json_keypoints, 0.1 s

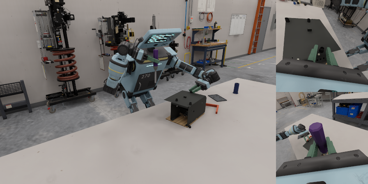R 558 -281 443, 54 76 -38, 82 -58 0, 27. L 547 72 167, -24 -88 -42, -97 26 1, 28. Base. Camera 1352 -924 624, -79 50 -35, 54 84 -4
{"right": {"points": [493.7, -372.0, 487.8, 538.7, -267.6, 442.6, 577.3, -294.9, 442.7]}, "left": {"points": [575.7, 177.2, 218.0, 523.9, 78.4, 167.5, 570.6, 65.9, 167.3]}, "base": [0.0, 0.0, 0.000]}

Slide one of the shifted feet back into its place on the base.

{"right": {"points": [493.4, -372.0, 488.4, 549.6, -275.5, 443.2, 565.9, -287.1, 443.2]}, "left": {"points": [576.6, 176.2, 223.0, 524.9, 77.4, 172.5, 571.7, 64.9, 172.3]}, "base": [0.0, 0.1, 0.000]}
